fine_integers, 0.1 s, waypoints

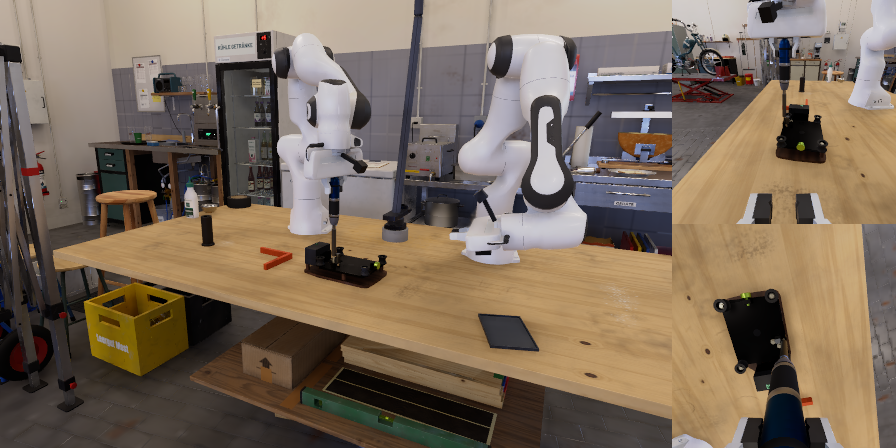R 484 -9 1029, 1 2 -100, 97 -26 0, 29. L 456 324 937, 9 -98 -15, -100 -9 0, 16. Camera 1516 540 1229, -86 -45 -25, -47 88 0
48414,-863,102938,-24848,-19093,-226,2940,45609,32371,93676,13896,-12713,11925,1633

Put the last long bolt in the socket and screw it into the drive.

48421,-858,102515,-24851,-19112,-152,0,45627,32320,93661,13922,-12747,11870,1567
